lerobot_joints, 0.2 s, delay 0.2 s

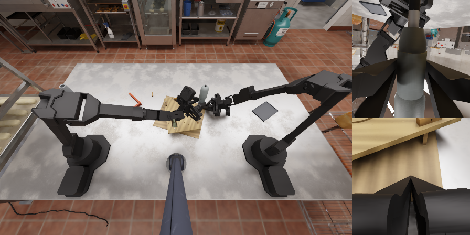R joints 30 13 134 97 34 -133, 343 -179 779, 17 73 -67, 97 -23 -1, 0. L joints 78 25 93 -121 26 -47, 267 -128 949, 56 -80 -22, 81 58 -7, 29. Head 0 60. Camera -93 0 1412, 50 0 -87, 0 -100 0
{"right_j1.pos": 29.8, "right_j2.pos": 12.9, "right_j3.pos": 134.3, "right_j4.pos": 96.5, "right_j5.pos": 33.5, "right_j6.pos": -133.3, "right_grip.pos": 0, "left_j1.pos": 77.9, "left_j2.pos": 24.9, "left_j3.pos": 93.0, "left_j4.pos": -120.7, "left_j5.pos": 26.1, "left_j6.pos": -47.0, "left_grip.pos": 44, "pan.pos": 0.0, "tilt.pos": 59.9}

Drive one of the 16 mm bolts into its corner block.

{"right_j1.pos": 29.8, "right_j2.pos": 12.9, "right_j3.pos": 134.3, "right_j4.pos": 96.5, "right_j5.pos": 33.5, "right_j6.pos": -133.3, "right_grip.pos": 0, "left_j1.pos": 77.9, "left_j2.pos": 25.1, "left_j3.pos": 93.3, "left_j4.pos": -121.6, "left_j5.pos": 26.5, "left_j6.pos": -45.8, "left_grip.pos": 29, "pan.pos": 0.0, "tilt.pos": 59.9}
